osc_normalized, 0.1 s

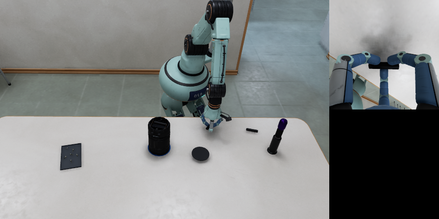R 336 -162 26, 0 0 -100, -21 -98 0, 18, tips 0 -17 132, 14 8 131, -16 9 132. Base. Camera 1106 -959 1109, -62 41 -66, 54 84 1

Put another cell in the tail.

[0.000, 0.000, 0.000, 0.000, 0.000, 0.000, 0.95, 0.000, 0.000, 0.000, 0.000, 0.000, 0.000, 0.000, 0.000, 0.000, 0.000, 0.000, 0.000]
